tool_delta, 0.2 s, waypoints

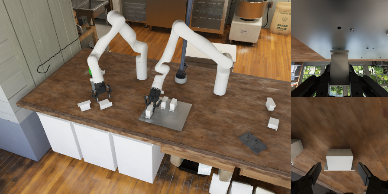R -347 1133 1410, 13 97 -21, 87 -1 50, 85. L 2 1138 1295, -30 60 -74, 92 0 -38, 32. Camera 1190, -2 62 78, 100 3 0

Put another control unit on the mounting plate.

R504500516500500500500 L502500502500500500491
